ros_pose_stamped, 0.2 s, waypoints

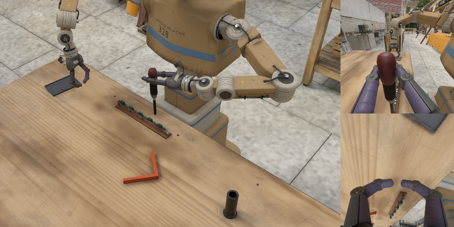R 441 -255 83, 0 27 -96, -97 -24 -7, 14, tips 0 -16 130, 0 15 131. L 355 111 272, 14 -98 -12, -99 -14 3, 14, tips 0 -7 151, 0 -38 157. Base. Camera 1220 992 1178, -55 -50 -67, -67 74 -1
right_pose: {position: {x: 0.4412, y: -0.2549, z: 0.0832}, orientation: {x: -0.784, y: 0.606, z: 0.083, w: 0.106}}
right_gripper: {position: 0.0138}
right_thumb: {thumb_x: 0.0000, thumb_y: -0.0156, thumb_z: 0.1304}
right_index: {index_x: 0.0000, index_y: 0.0147, index_z: 0.1308}
left_pose: {position: {x: 0.3550, y: 0.1107, z: 0.2722}, orientation: {x: 0.572, y: -0.483, z: 0.493, w: 0.443}}
left_gripper: {position: 0.0143}
left_thumb: {thumb_x: 0.0000, thumb_y: -0.0069, thumb_z: 0.1506}
left_index: {index_x: 0.0000, index_y: -0.0378, index_z: 0.1569}
base: {forward: 0.0000, left: 0.0000, turn_left: 0.000}

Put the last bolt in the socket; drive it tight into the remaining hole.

right_pose: {position: {x: 0.4487, y: -0.2913, z: 0.0840}, orientation: {x: -0.888, y: 0.451, z: 0.041, w: 0.078}}
right_gripper: {position: 0.0137}
left_pose: {position: {x: 0.3553, y: 0.1107, z: 0.2732}, orientation: {x: 0.572, y: -0.484, z: 0.494, w: 0.442}}
left_gripper: {position: 0.0001}
left_thumb: {thumb_x: 0.0030, thumb_y: -0.0584, thumb_z: 0.1081}
left_index: {index_x: -0.0030, index_y: 0.0256, index_z: 0.1399}
base: {forward: 0.0001, left: 0.0000, turn_left: 0.000}
